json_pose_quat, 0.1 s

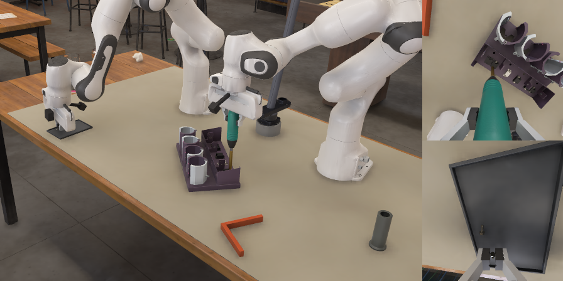R 614 -548 22, -1 -17 -98, 10 98 -17, 6. L 378 134 217, 2 0 -100, 0 -100 0, 36. Camera 1479 1068 888, -65 -61 -46, -70 72 4
{"right": {"position": [0.614, -0.548, 0.022], "rotation": [0.002, -0.052, -0.995, 0.087], "gripper": 0.006}, "left": {"position": [0.378, 0.134, 0.217], "rotation": [0.001, -1.000, 0.001, -0.009], "gripper": 0.036}}

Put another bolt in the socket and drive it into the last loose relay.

{"right": {"position": [0.614, -0.548, 0.018], "gripper": 0.005}, "left": {"position": [0.378, 0.134, 0.218], "gripper": 0.026}}
